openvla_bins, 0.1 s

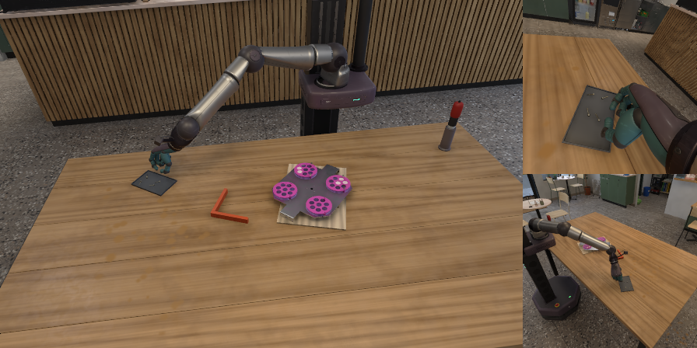R -386 -6 1375, -17 91 38, -79 -36 50, 7, tips 17 31 106, 18 63 108, 6 43 74, -10 40 66, -21 39 59. Base. Camera 877, -4 -78 -62

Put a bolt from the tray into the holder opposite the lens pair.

127 129 128 128 130 129 19 128 128 128 128 128 128 128 128 128 128 128 128 128 128 128 128 128 128
